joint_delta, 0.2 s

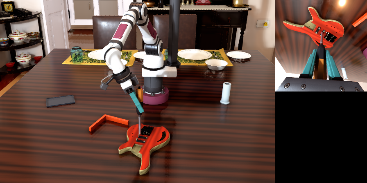R joints 19 40 80 -3 89 -154, 431 -48 931, -7 42 -90, -98 -17 0, 27. Camera 1430 4 1467, -90 -6 -42, -6 100 -1

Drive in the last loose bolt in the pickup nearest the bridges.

R507495516500492493490
